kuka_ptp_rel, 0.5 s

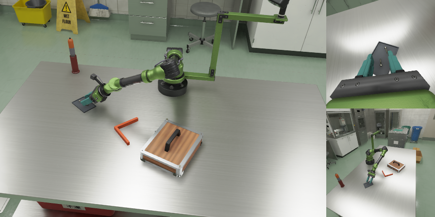R joints -5 69 -67 118 -51 -12 -48, 226 -440 38, -9 -79 -60, -99 11 0, 42. Camera 1494 81 1092, -76 -7 -64, -11 99 3

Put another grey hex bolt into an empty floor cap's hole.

PTP_REL {A1 -3.04, A2 1.88, A3 -1.30, A4 1.33, A5 2.38, A6 -0.67, A7 -0.04}
